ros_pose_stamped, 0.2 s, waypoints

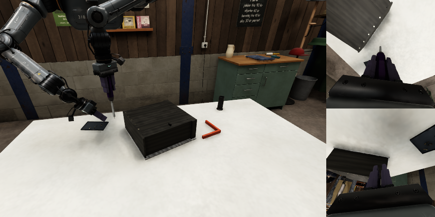R 380 -40 129, -4 65 -76, -87 -40 -29, 11. L 468 27 326, 0 0 -100, 66 -75 0, 27. Base. Camera 1208 74 581, -85 24 -46, 28 96 -2
right_pose: {position: {x: 0.3801, y: -0.0395, z: 0.1289}, orientation: {x: -0.816, y: 0.464, z: 0.191, w: 0.288}}
right_gripper: {position: 0.0109}
left_pose: {position: {x: 0.4678, y: 0.0268, z: 0.3260}, orientation: {x: 0.936, y: 0.351, z: -0.002, w: 0.001}}
left_gripper: {position: 0.0273}
base: {forward: 0.0000, left: 0.0000, turn_left: 0.000}

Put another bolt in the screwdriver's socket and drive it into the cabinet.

right_pose: {position: {x: 0.3646, y: -0.0412, z: 0.1216}, orientation: {x: -0.869, y: 0.367, z: 0.125, w: 0.308}}
right_gripper: {position: 0.0199}
left_pose: {position: {x: 0.4941, y: 0.0506, z: 0.3266}, orientation: {x: 0.937, y: 0.350, z: 0.002, w: -0.001}}
left_gripper: {position: 0.0000}
